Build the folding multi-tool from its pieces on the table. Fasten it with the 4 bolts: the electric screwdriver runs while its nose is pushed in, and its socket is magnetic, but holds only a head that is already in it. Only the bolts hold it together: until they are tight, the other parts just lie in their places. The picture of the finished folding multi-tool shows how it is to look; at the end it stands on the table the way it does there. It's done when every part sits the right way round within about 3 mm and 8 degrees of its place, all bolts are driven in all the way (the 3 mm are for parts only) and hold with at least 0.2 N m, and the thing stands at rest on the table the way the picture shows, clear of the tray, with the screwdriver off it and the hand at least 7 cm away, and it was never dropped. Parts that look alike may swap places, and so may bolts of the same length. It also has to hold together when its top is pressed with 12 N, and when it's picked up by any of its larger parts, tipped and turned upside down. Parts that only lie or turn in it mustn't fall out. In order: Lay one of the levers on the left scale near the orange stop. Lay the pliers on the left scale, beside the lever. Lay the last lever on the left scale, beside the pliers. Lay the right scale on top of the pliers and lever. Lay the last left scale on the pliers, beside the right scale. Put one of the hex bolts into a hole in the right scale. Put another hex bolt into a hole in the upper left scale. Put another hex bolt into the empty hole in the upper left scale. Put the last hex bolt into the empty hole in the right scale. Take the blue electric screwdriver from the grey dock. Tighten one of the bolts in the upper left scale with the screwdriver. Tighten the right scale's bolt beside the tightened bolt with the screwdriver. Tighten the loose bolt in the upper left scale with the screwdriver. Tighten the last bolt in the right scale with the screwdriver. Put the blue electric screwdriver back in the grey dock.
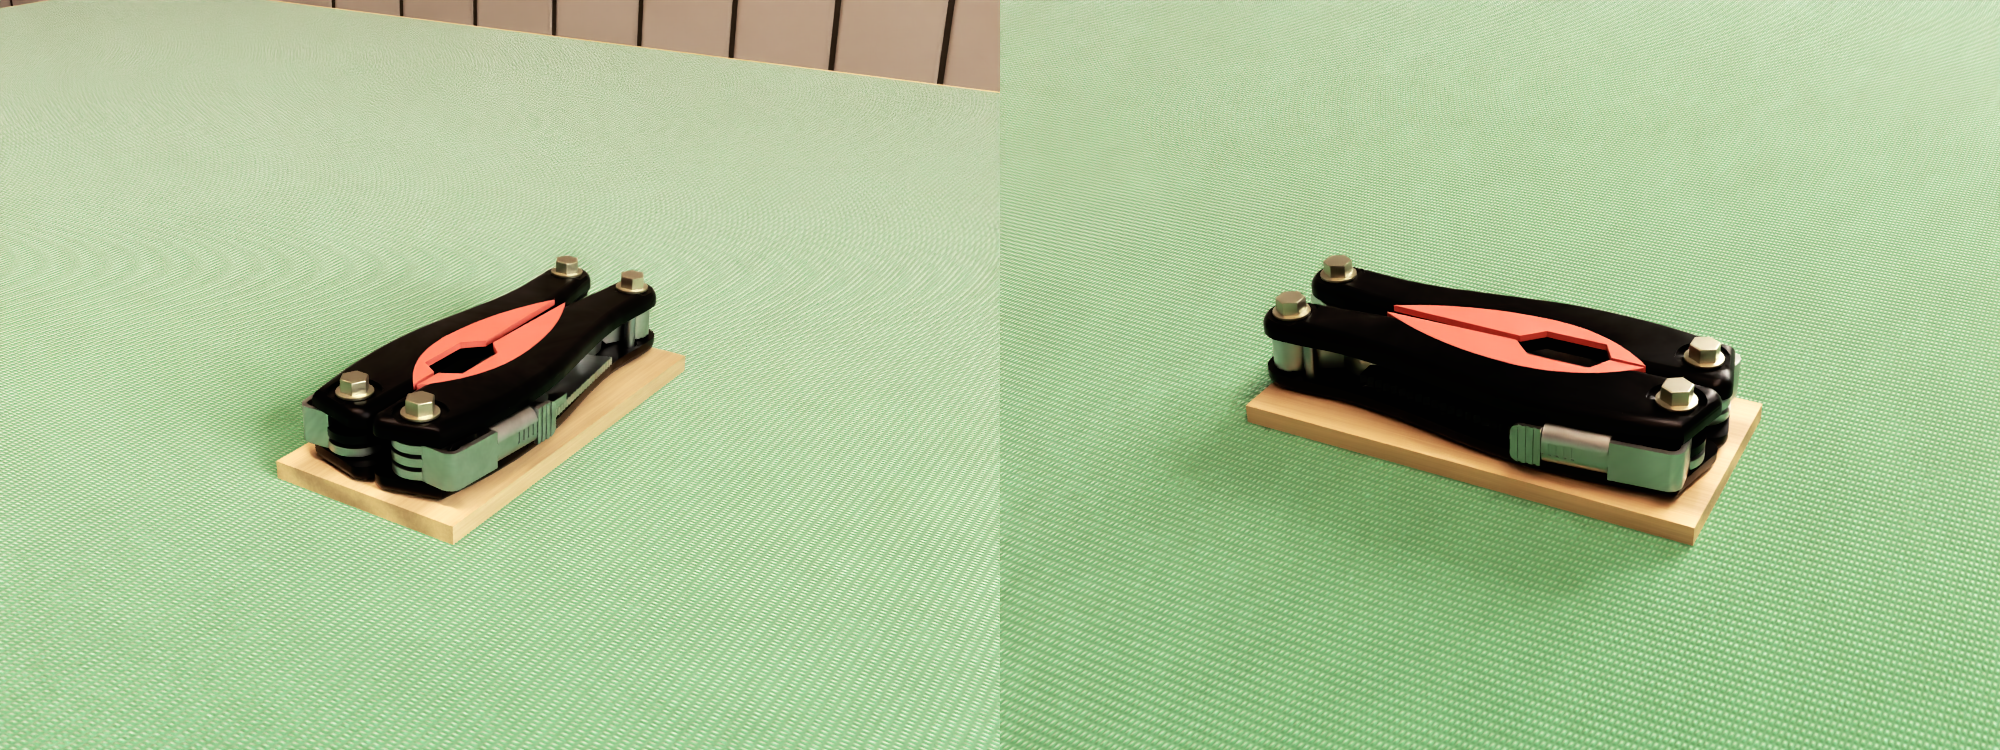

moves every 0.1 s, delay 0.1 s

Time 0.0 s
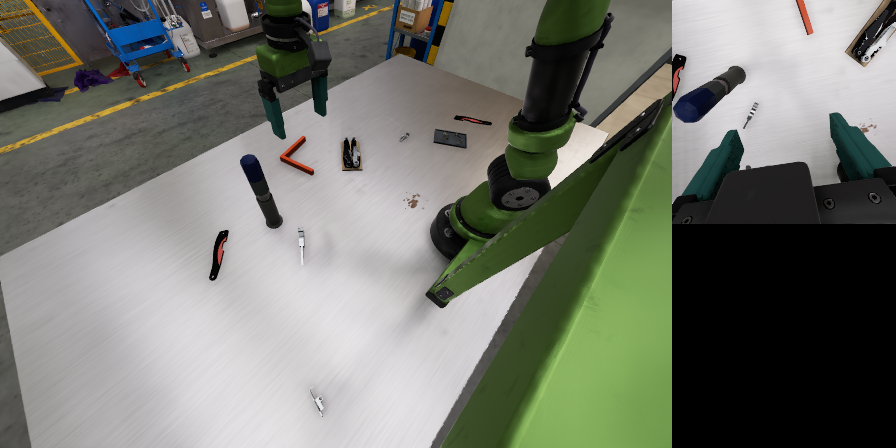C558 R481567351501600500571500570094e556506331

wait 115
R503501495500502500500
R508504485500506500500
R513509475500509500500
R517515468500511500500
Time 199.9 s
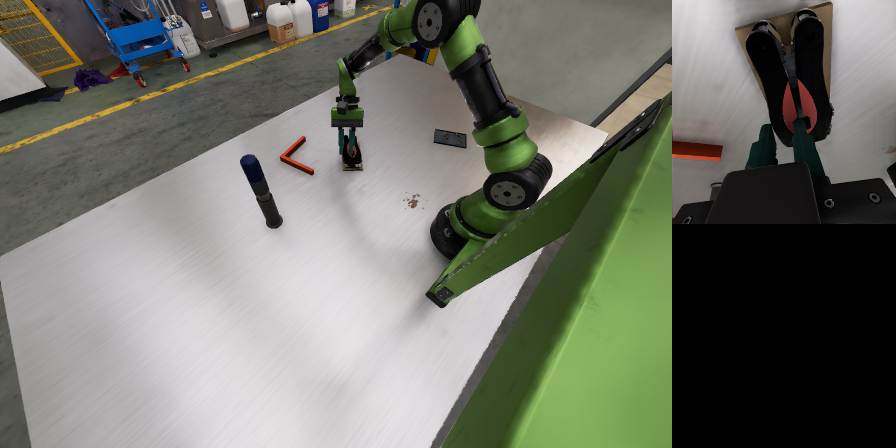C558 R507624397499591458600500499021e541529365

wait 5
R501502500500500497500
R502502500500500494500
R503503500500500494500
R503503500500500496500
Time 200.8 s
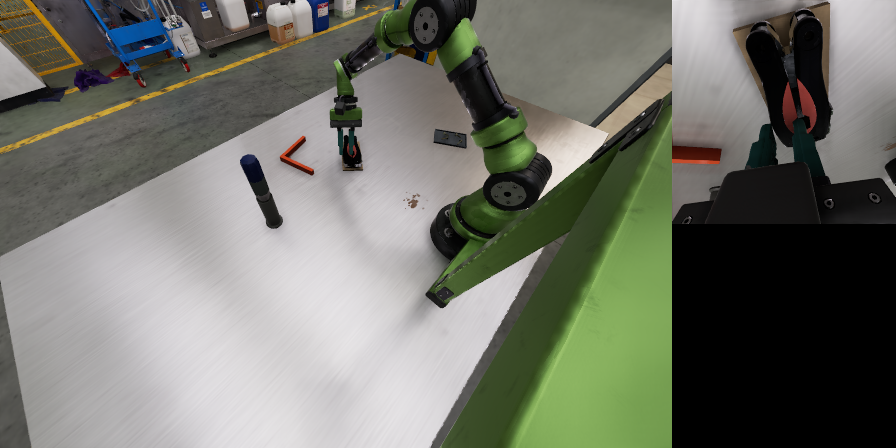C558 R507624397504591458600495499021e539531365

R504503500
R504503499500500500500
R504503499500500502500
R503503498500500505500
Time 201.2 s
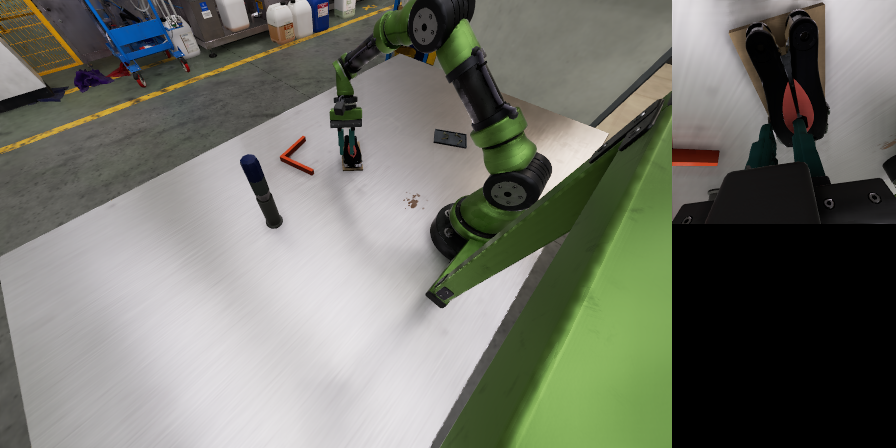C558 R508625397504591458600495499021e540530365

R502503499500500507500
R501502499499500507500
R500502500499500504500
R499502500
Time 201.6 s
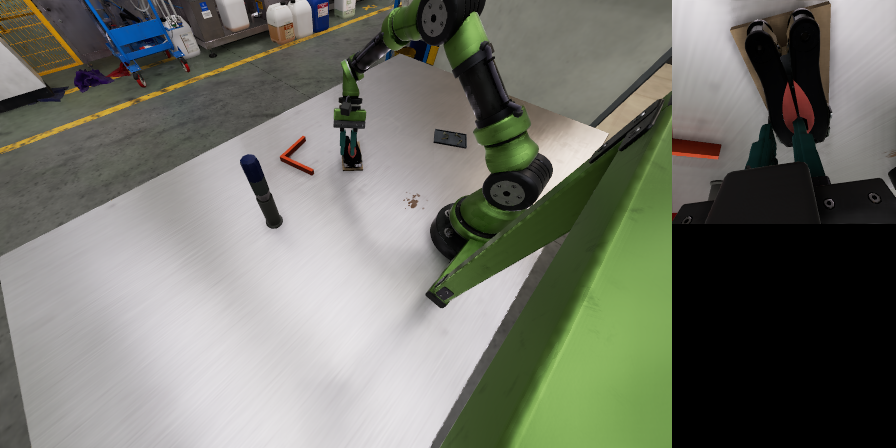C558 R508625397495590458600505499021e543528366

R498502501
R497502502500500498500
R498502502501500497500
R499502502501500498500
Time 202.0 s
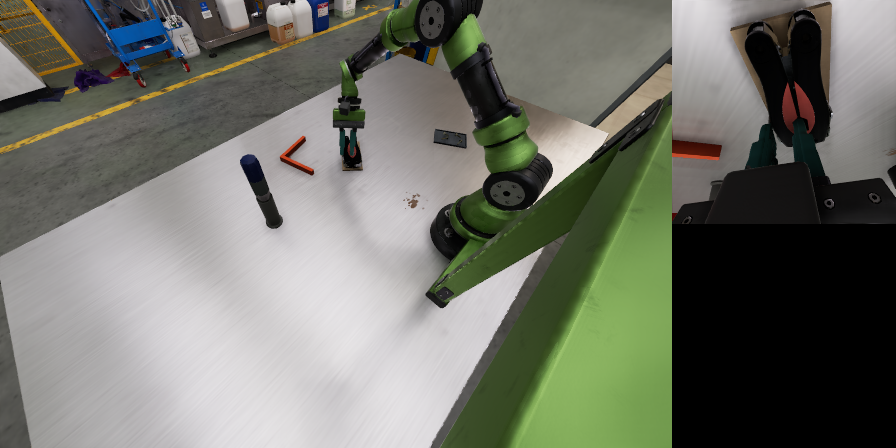C558 R507625397498590457600501499021e541529366

R501502501500500498500
R501502500
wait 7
R502501500
R502501500501500500514
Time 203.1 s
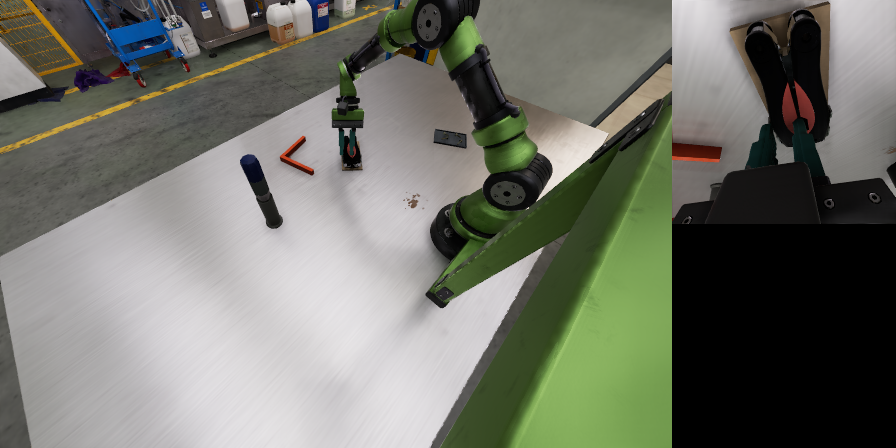C558 R507625397499590457600500499021e541530366

R501501500501500500504
R501499500
R501496500
R501489500
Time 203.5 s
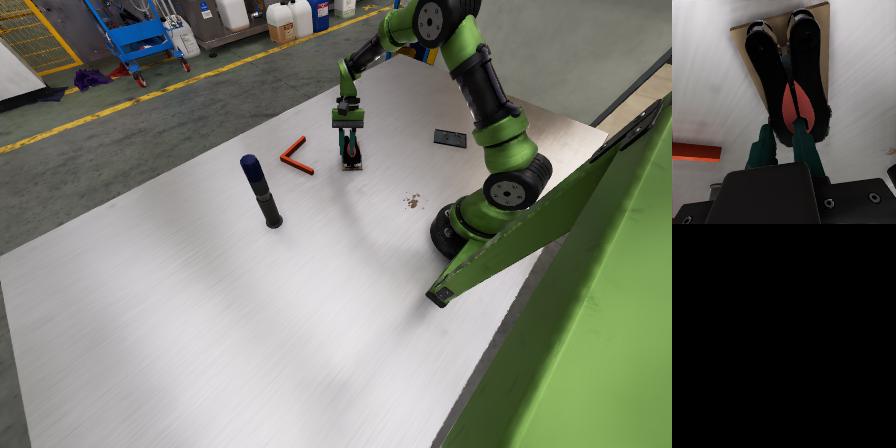C558 R507624397499591458600501499034e541529365

R501481500500500499495
R500481499
hold
R500498500
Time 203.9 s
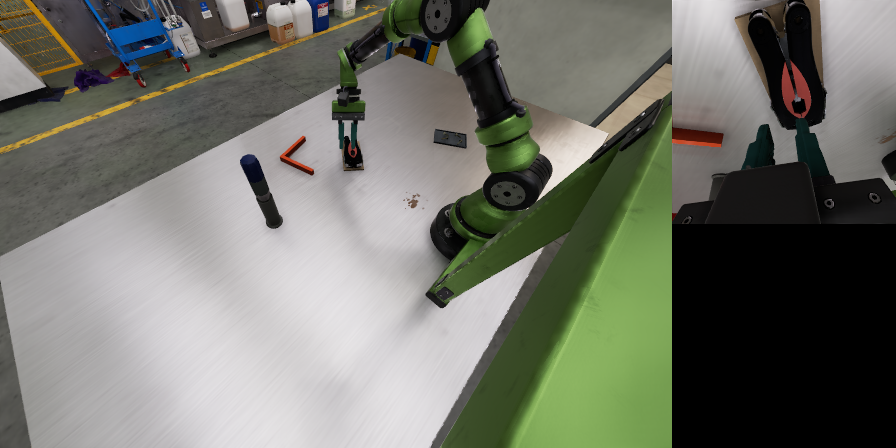C558 R507618397500591458600500499029e543526364

R500500500500500500496
hold
hold
R500500500500500500506
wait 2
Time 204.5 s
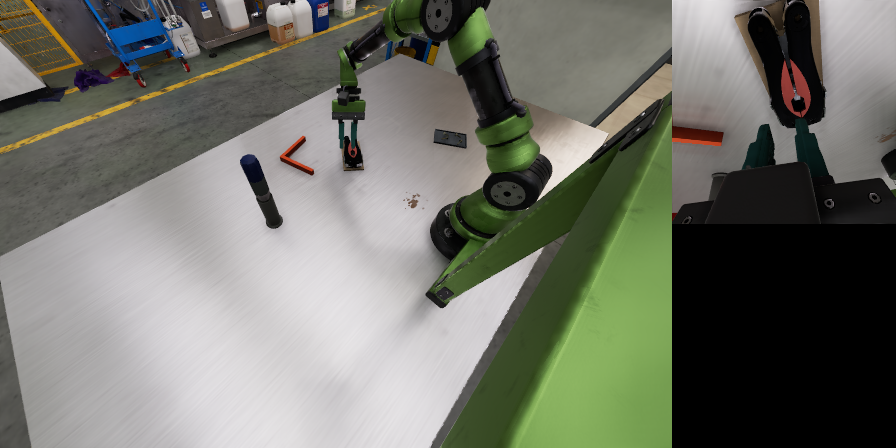C558 R507618397500591458600500499025e543526364

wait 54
R503496501500501500535
R509488503501504498500
R519482506503508496500
R530481509504512495500
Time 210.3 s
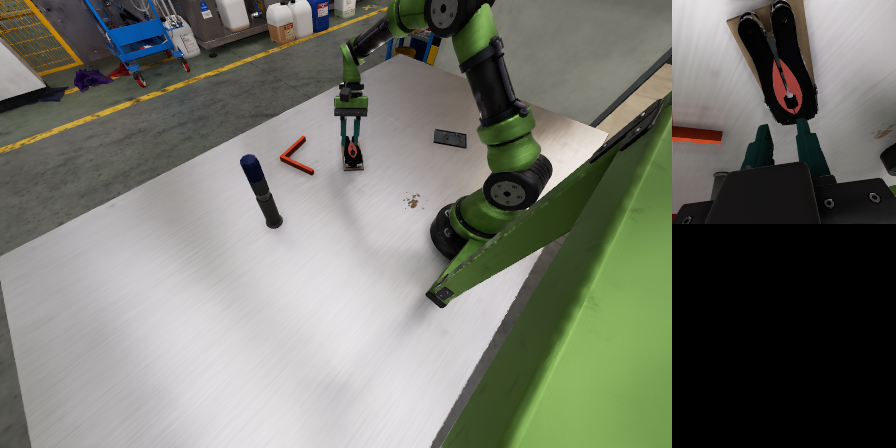C558 R512614398500592460600497492042e545523362

R540484512505515494500
R546488514506517493500
R548492515506517494500e514487491
R549495515505517494500
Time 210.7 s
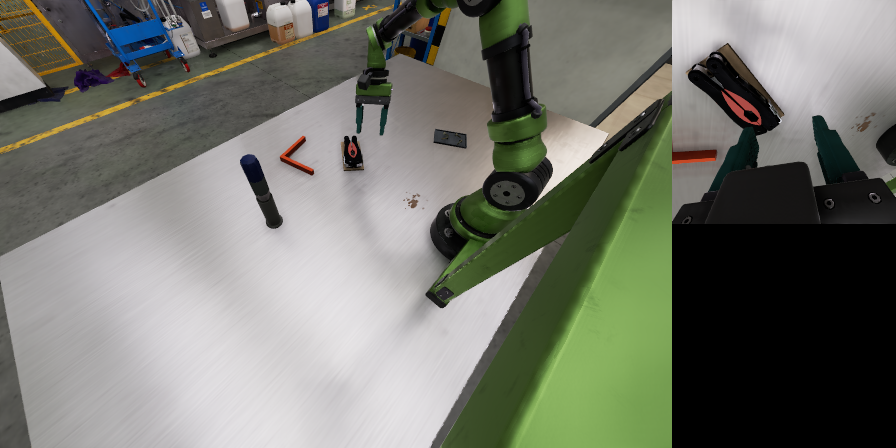C558 R530608404499595468594490468060e553516357

R549496515505516494500
R550497515506516495500
R550498515506516496500
R550499515505516496500
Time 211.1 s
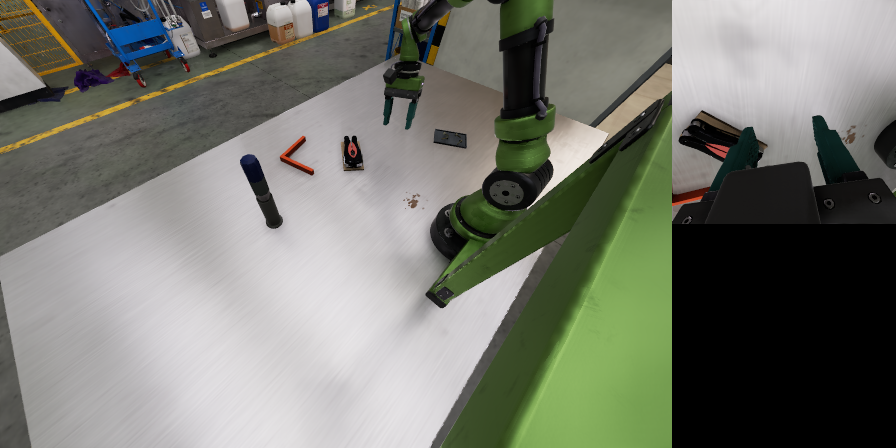C558 R552607410499597476583487445060e559513356

R550500515505517496500
R549501515506517496500
R548503515506517496500
R547504515506517497500
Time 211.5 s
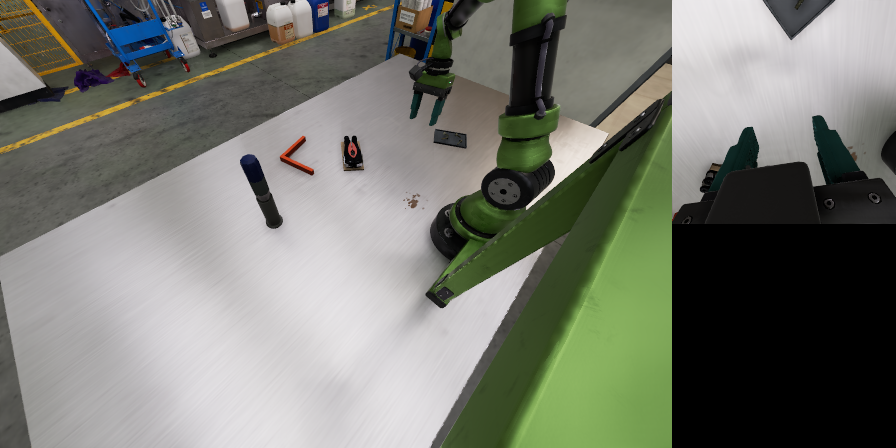C558 R573607416499599484565489425060e564512358

R548506515506517497500
R549508515506518498500
R547511515506518498500
R542513513506518498500
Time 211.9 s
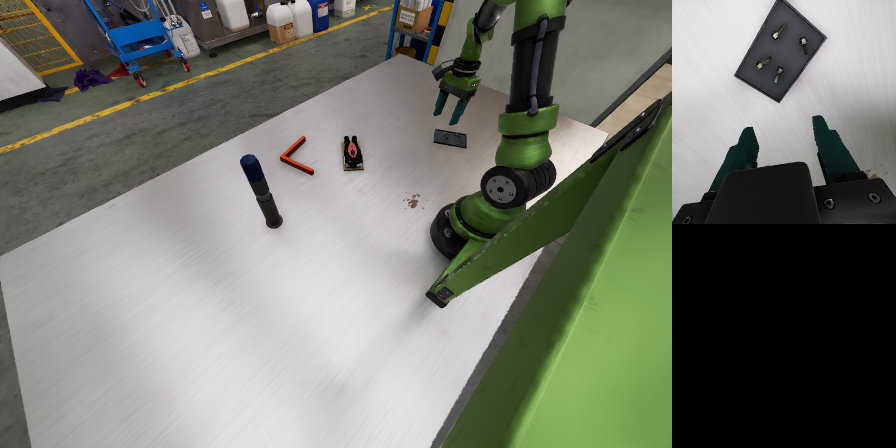C558 R594611423499600493543494410060e568515365

R532515509506515499500
R520517505504511500500
R510515503503507500500
R504508501
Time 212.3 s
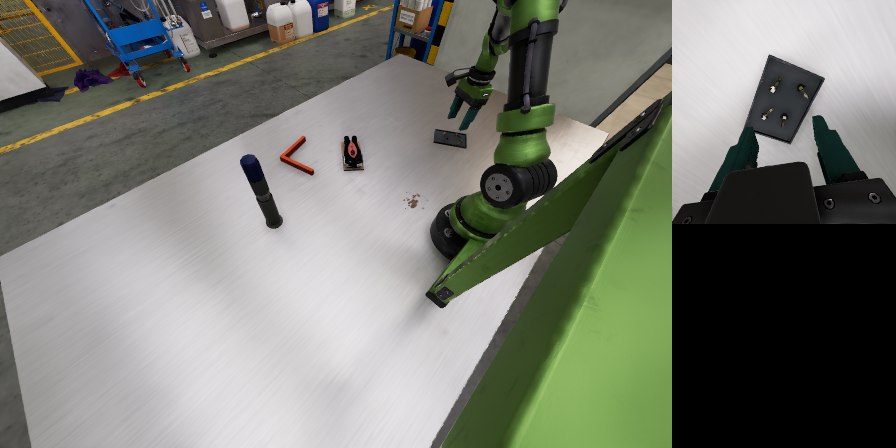C558 R603618426499600499526499403060e570518370

R501502500
hold
hold
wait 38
R501499500498499501500
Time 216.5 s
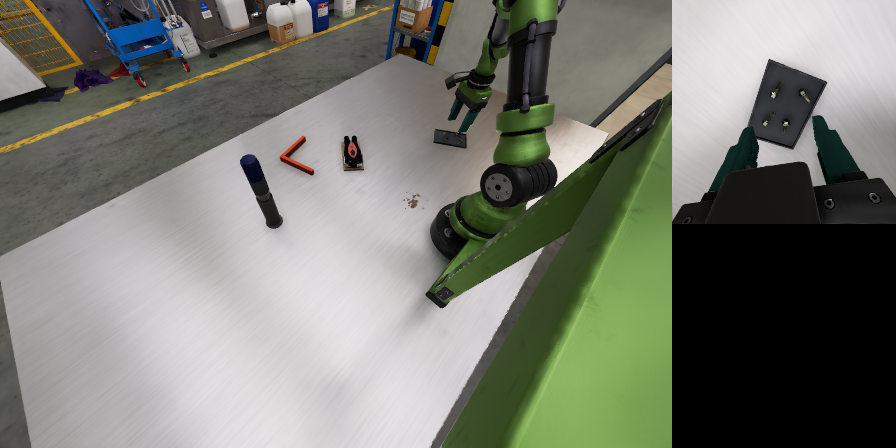C558 R604618426499600500526500403060e570518370

R502496499495497505500
R503494497493494510500
R504495494490491514500
R505497493488488517495
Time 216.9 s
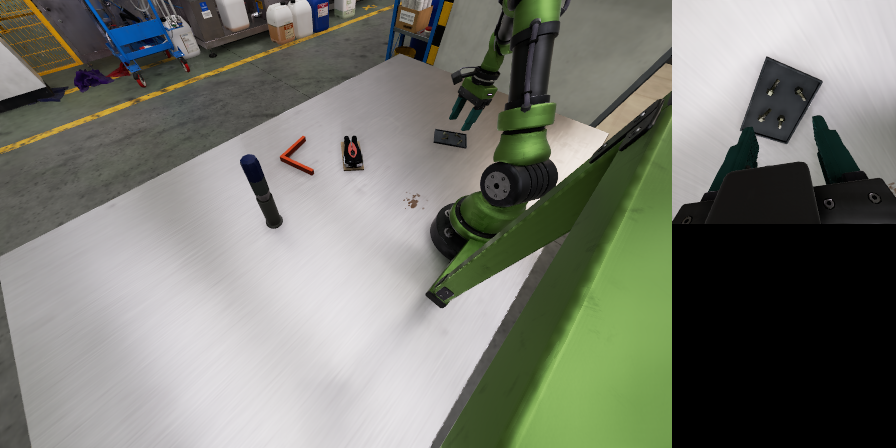C558 R605616424487598489534494406060e576520374

R506498493488487520500
R506499492488488522500
R506500492488488522500
R506501493490489522495
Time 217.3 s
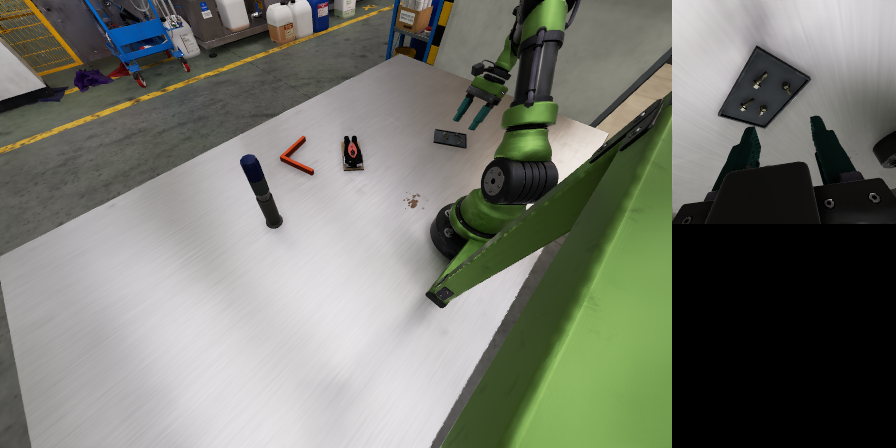C558 R608616421462586467554492416055e591529383

R505501494492491520500e527529517
R503501495493493517495e517527515
R501502496495495514500e511523512
R501502498497497509495
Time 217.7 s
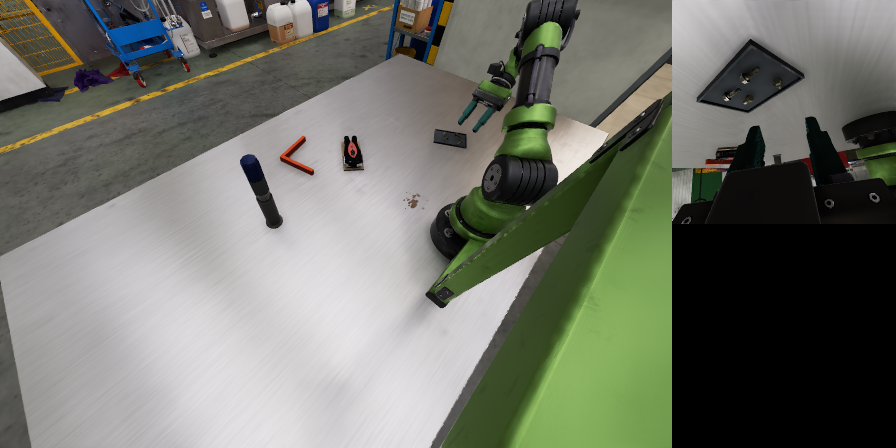C558 R609616419446570454564499423046e600541389

R501501499499498504500
R500500500500499501495
hold
R500500500500500500496
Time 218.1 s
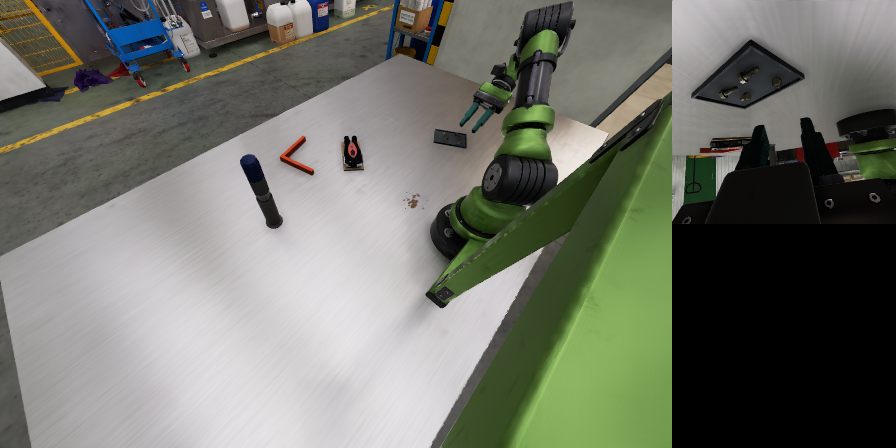C558 R609616419444568453565501424036e601542389

hold
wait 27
R499502500500500500495
R499508500499498500500
R499514499499496500500
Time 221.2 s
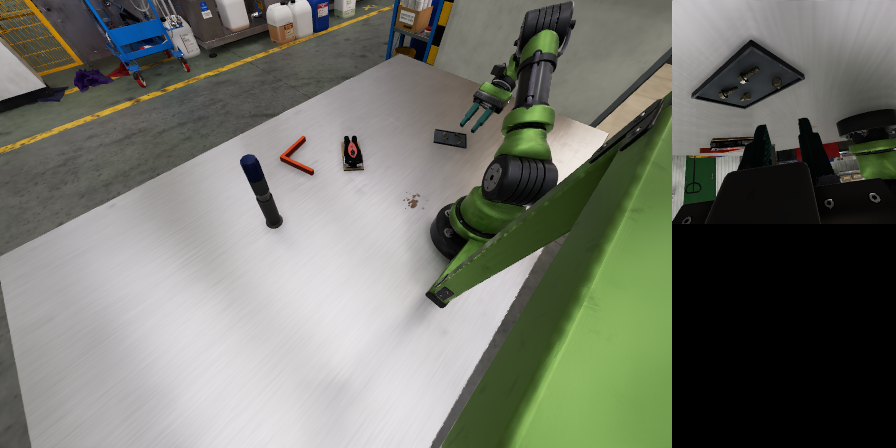C558 R609617419444568452565501424032e601543390

R499517500
R500516500500499500495
R501514500
R501512500500500500495e497508504
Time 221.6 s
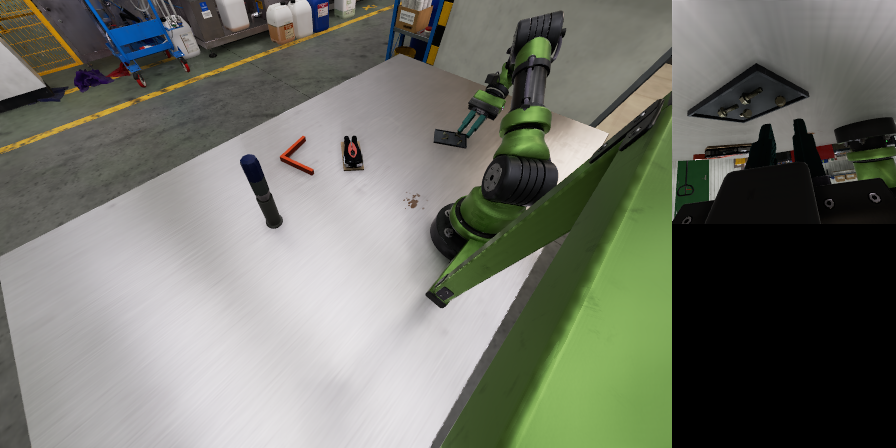C558 R609624419446567450568500427022e601548392

R500511500
R500510500e495507504
R500507500
R500504500e494504503
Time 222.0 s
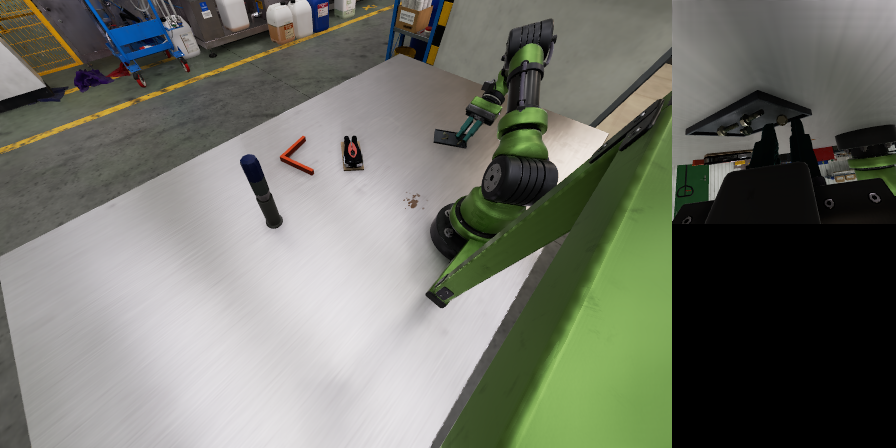C558 R609628419446567450568500427017e600551394

R500502500
R500501500500500500503
R500500500
hold
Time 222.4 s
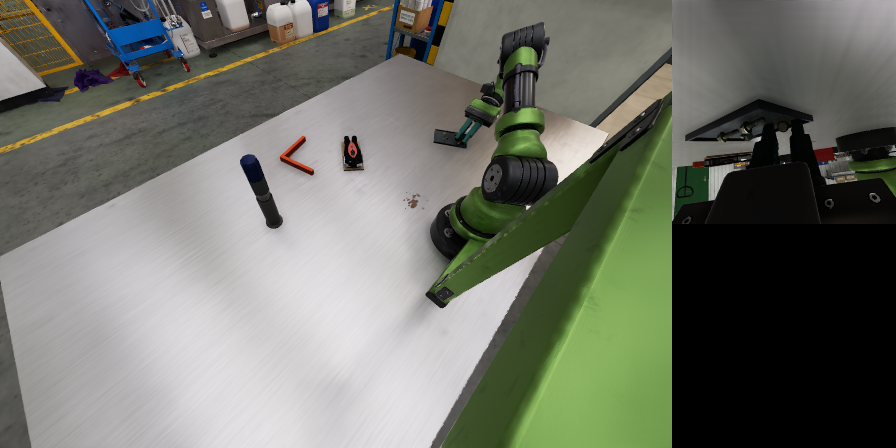C558 R609629419446567450568500427017e599552394

hold
R500500500500500500497
hold
hold
hold
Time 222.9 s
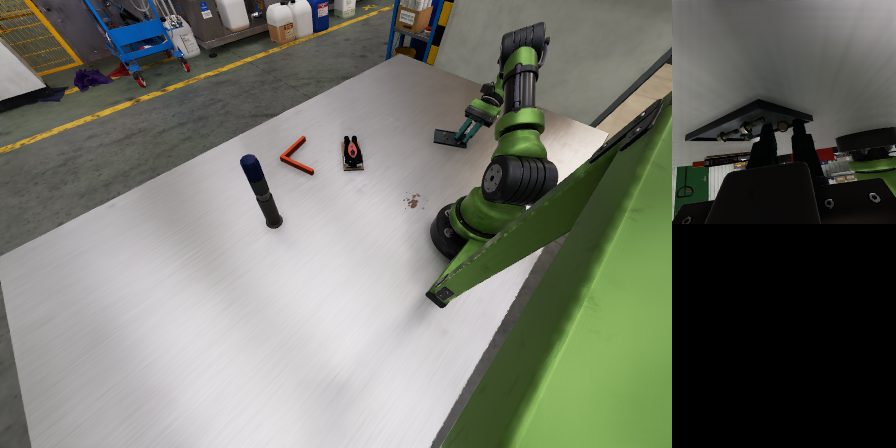C558 R609629419446567450568500427020e599552394

hold
hold
hold
R500500500500500500485
R500501500
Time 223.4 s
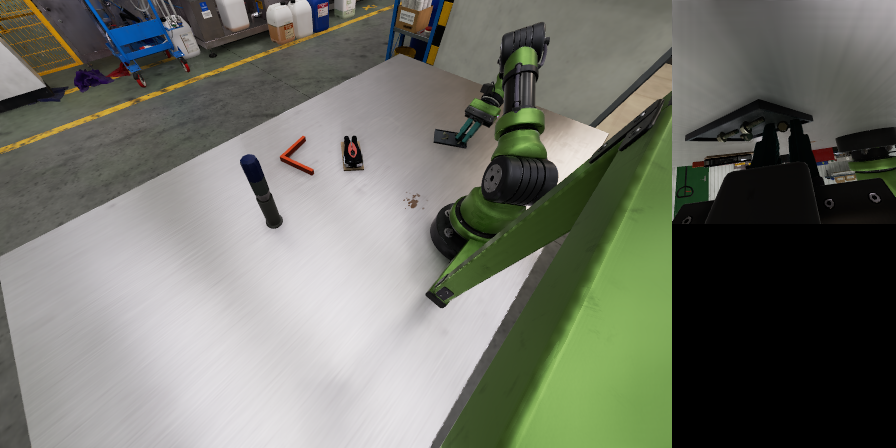C558 R609629419446567450568500427011e599552394

hold
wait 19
R500498500
R500494500
R497487500503498501500
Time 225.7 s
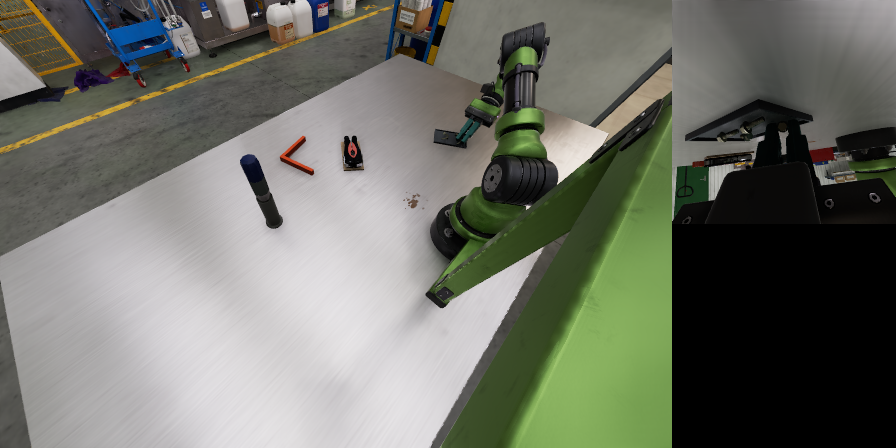C558 R609629419446567450568500427011e599551394

R493482500506494503500
R486480500511488507500
R478480500515483510500
R471483501518480511500
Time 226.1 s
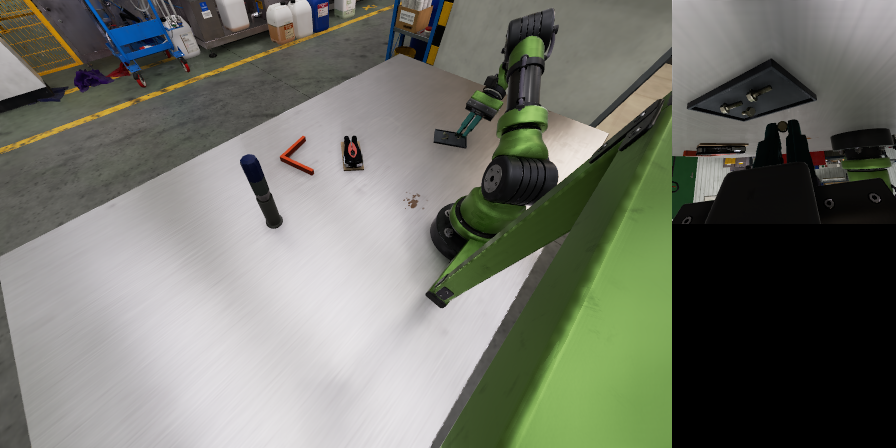C558 R605621419447570452576514436011e595541390

R468486501519478512500
R465489500519477512500
R463491500519477511500
R462492500519476511500
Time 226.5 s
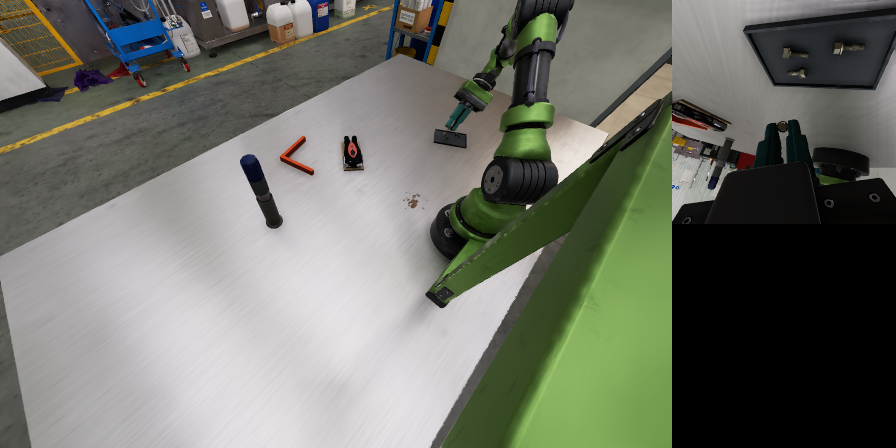C558 R591616419450574455587542472011e589531384

R462493501519476511500
R461495502519476511500
R460497502518476510500
R460498502518475510500
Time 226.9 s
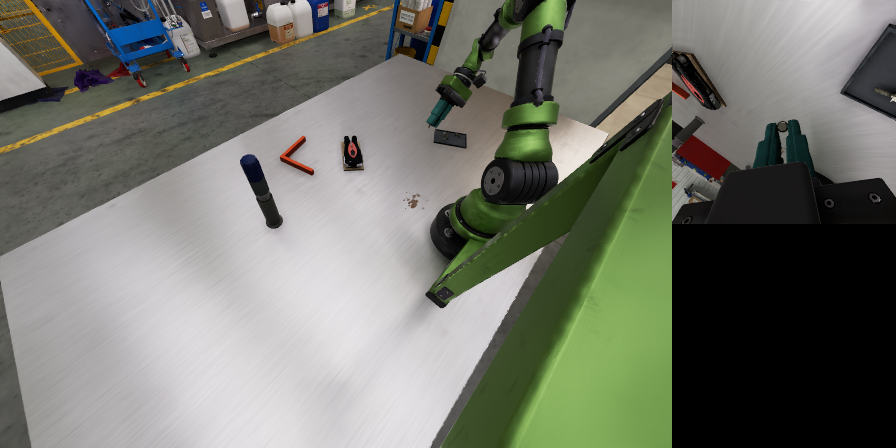C558 R574613419453578459580557517011e584525379

R461498502518475509500
R461499502518475509500
R462500501518474509500
R461501501517474509500
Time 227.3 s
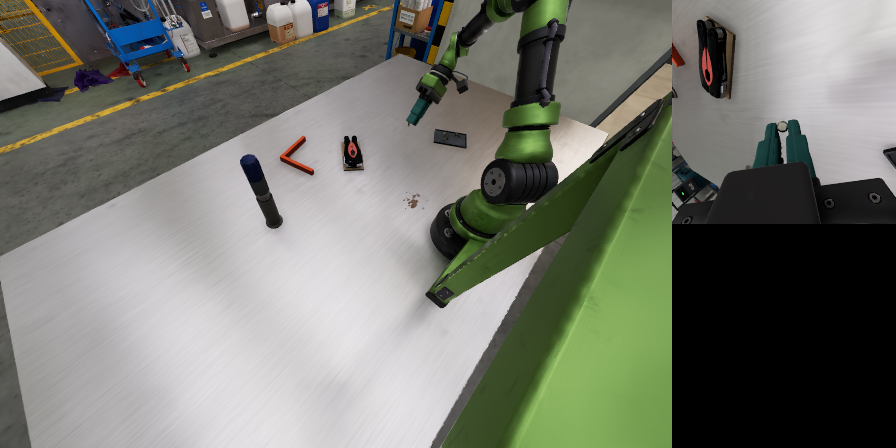C558 R557613420457583464557556560011e580522376

R461501502517474508500
R462502502517474507500
R463502501516473507500
R464504500516473507500
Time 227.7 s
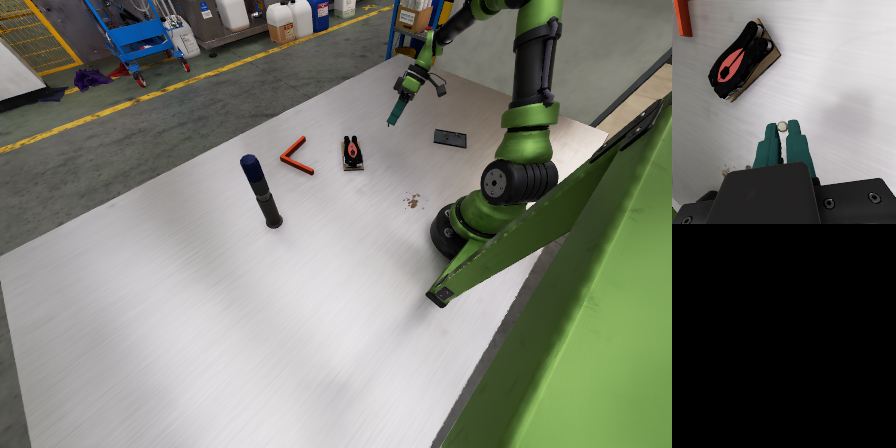C558 R540613421460586469521542588011e576521375

R466506500516473507500
R467506500515473506500
R468507500515472506500e487504501
R471509500514474505500
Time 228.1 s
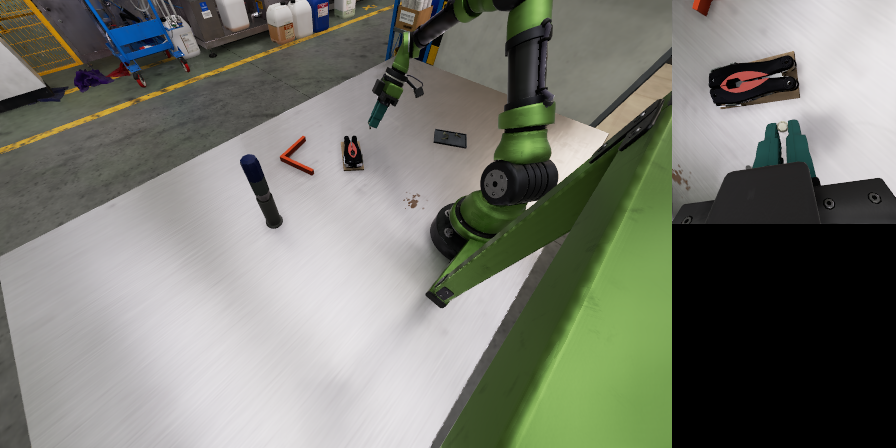C558 R525616421464589473479520596011e571523376

R477510501513476504500
R485510501510481503500
R491509501507487503500
R496506501504493502500
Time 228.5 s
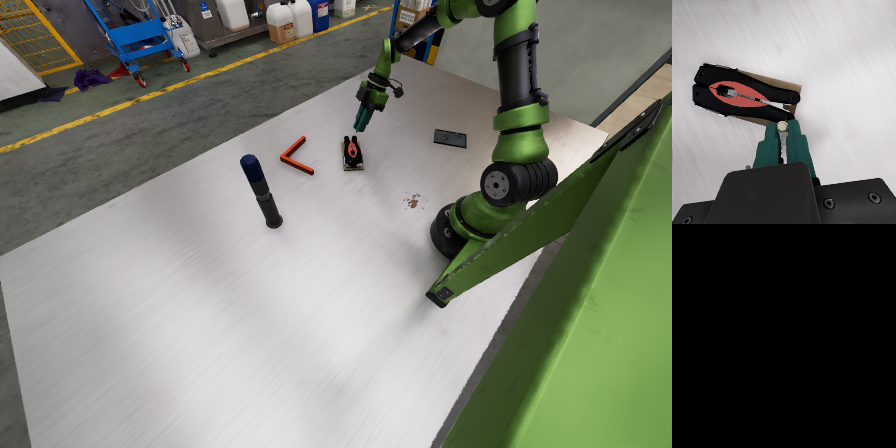C558 R516620421467592477448503586011e568525377

hold
hold
hold
hold
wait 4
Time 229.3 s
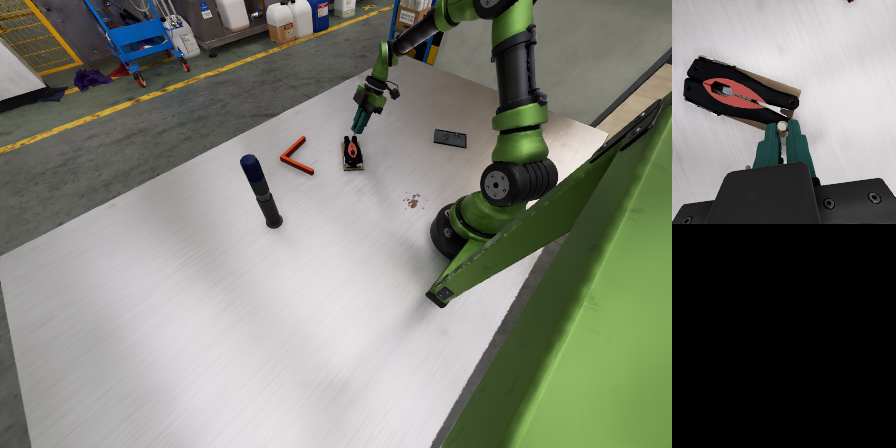C558 R516621421467592478445500584011e568526378

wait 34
R500502500
R500504499
R500505499
R500504500
R499502500
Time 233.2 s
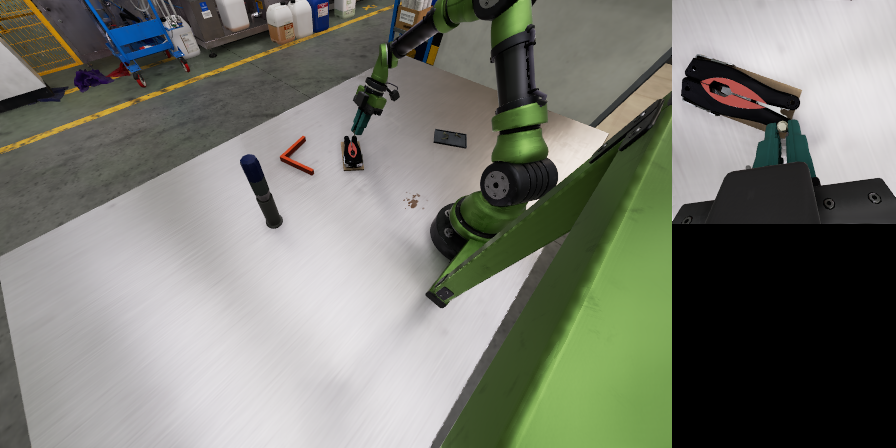C558 R516622421467592478445500584011e568526378

R499501499
R499501499
R499501499499499501500
R498501499498499502500
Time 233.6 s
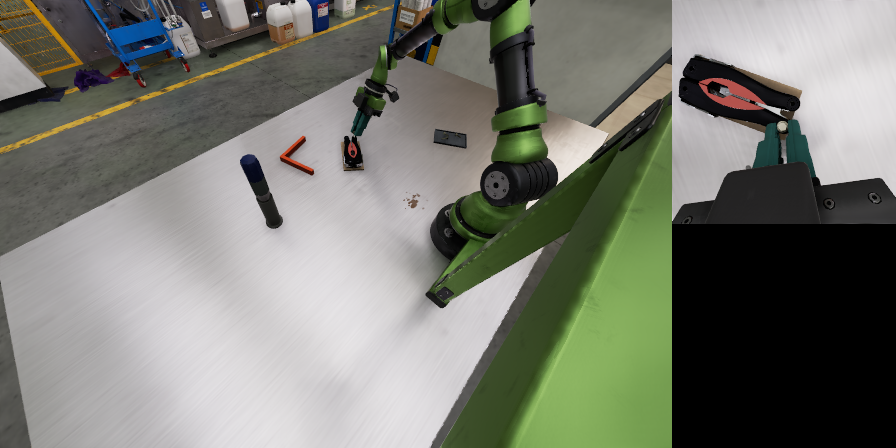C558 R516623421466592478445500584011e568527379

R499501499497500504500
R500501499496500507500
R501501500495500508500
R501502500495500506500
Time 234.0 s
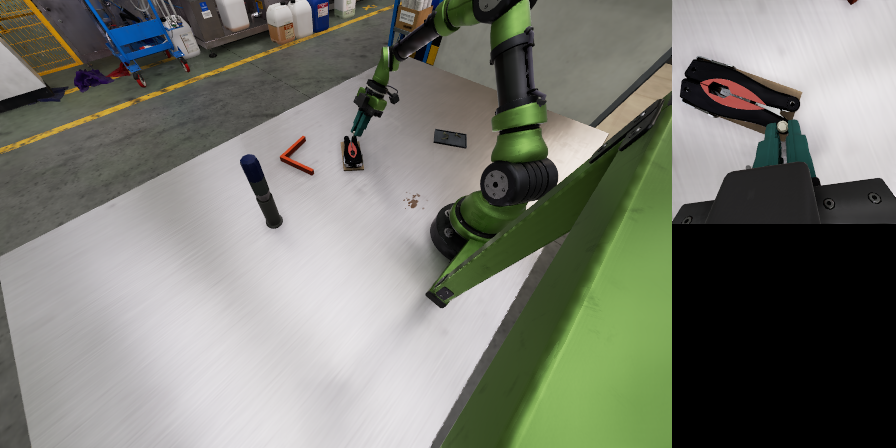C558 R516623421461589475445500583011e570528380

R500502500497500503500
R500502500
R500501500500500501500
hold
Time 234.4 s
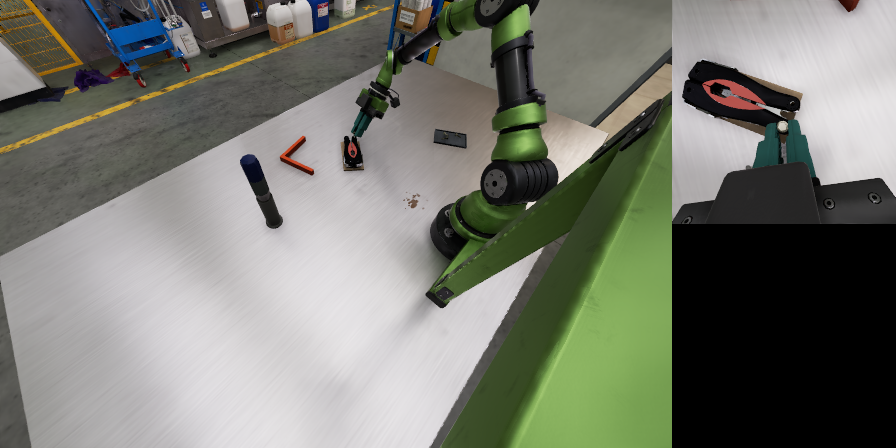C558 R516624421456585471445500583011e573530383

hold
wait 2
R500501500
R500502500
R500503500
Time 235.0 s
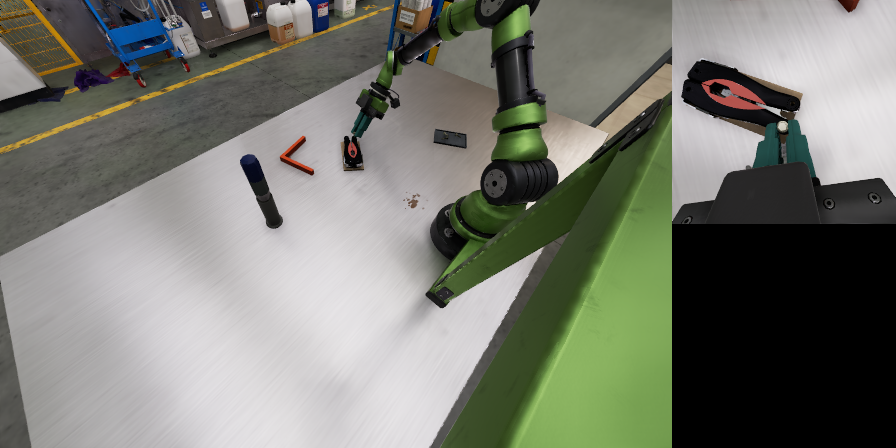C558 R516624421456585471445500583011e573530383

R500503500
R500502501
R500501501500500500515
R500501500500500500505
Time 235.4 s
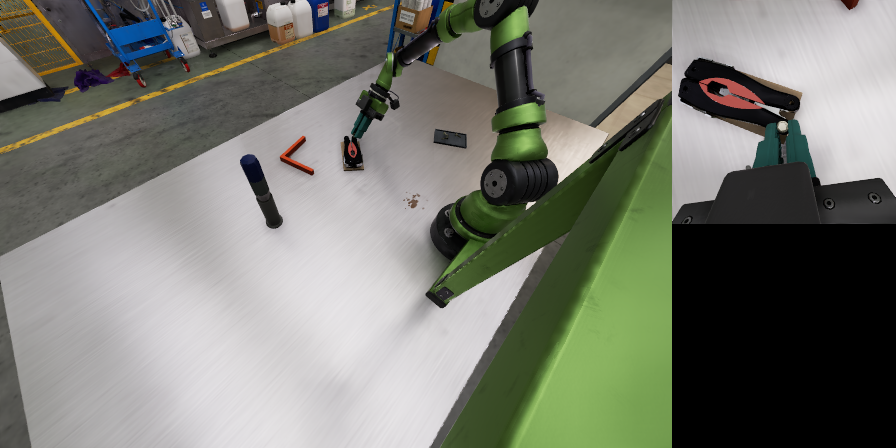C558 R516625421456585471445500583011e573531383

hold
R500500500
hold
hold
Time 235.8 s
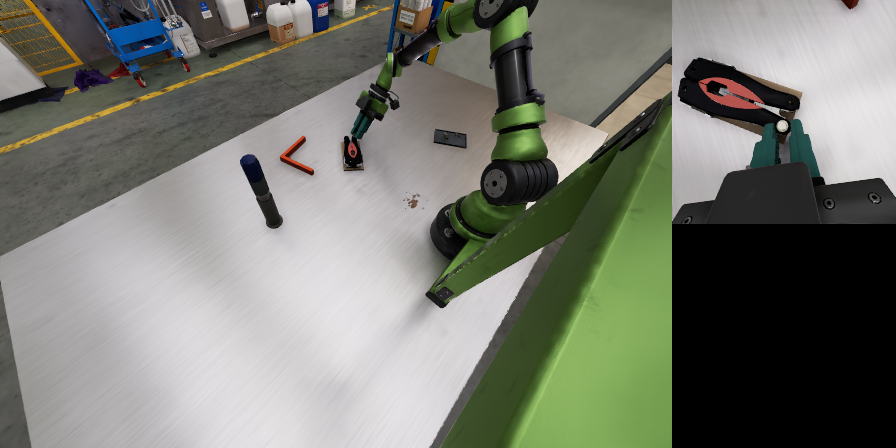C558 R516625421456585471445500583016e573531383

hold
R500496500
R500492500
R501487500
R501484501
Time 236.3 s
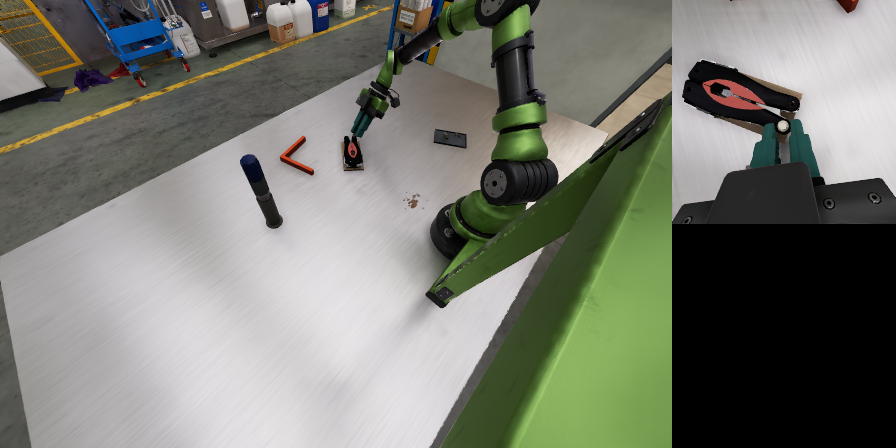C558 R516622421456585471445500583016e573529382

R500489501
hold
R500499500
hold
hold
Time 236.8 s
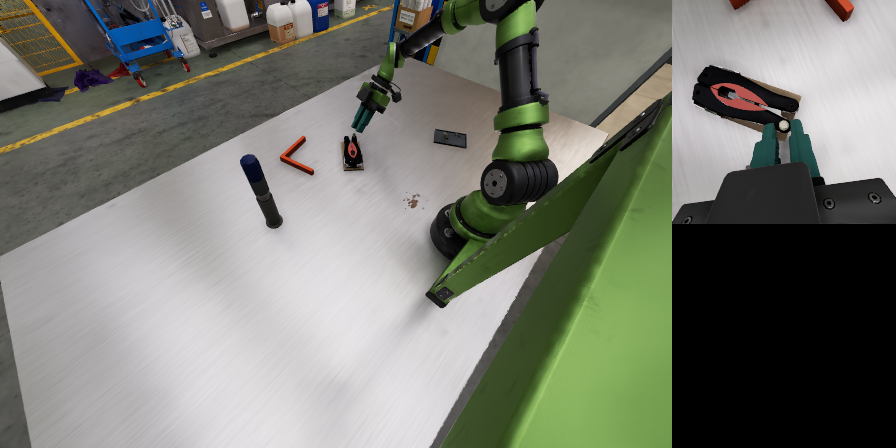C558 R516619422456585471445500583016e573528381

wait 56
R500499500500500499516
R504492500498502496500
R511483500496504493500
R522479501494507487500
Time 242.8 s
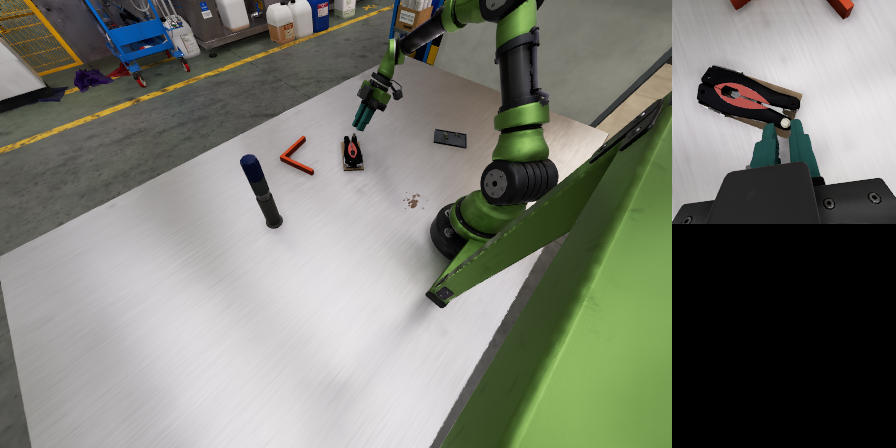C558 R518616422459586470447505585020e573527380

R533480503491511480500
R542484504490513476500
R548488505490514475500
R552491506492515474500
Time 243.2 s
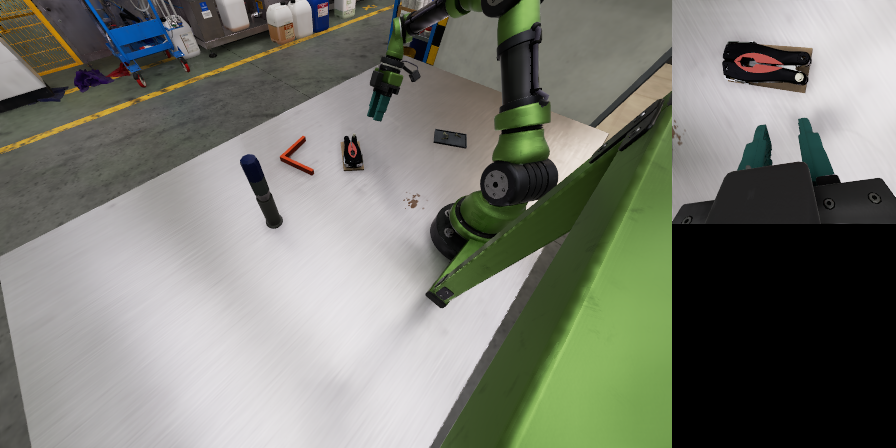C558 R535608423482591463470531590032e570525377

R554494506493515473500
R554496506494514473500
R553497507495514472500
R553499507497514472500
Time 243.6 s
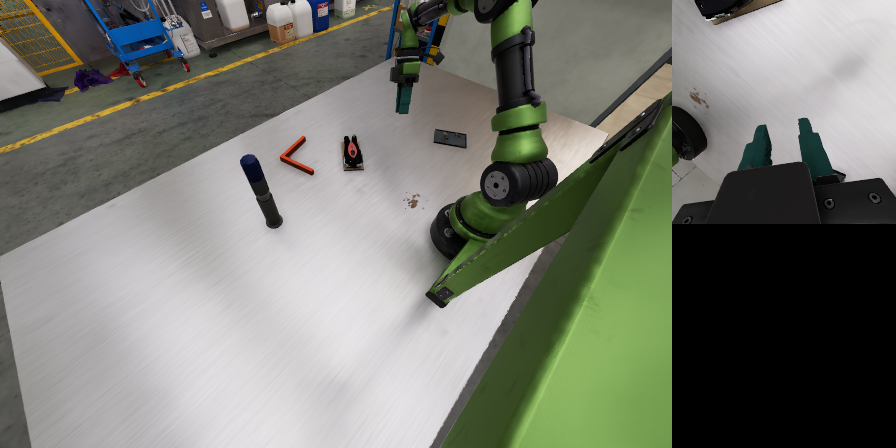C558 R555606426506590457500543590032e569527379

R553501507498514472500
R552503506499513472500
R551505505500513471500
R549508504502512471500
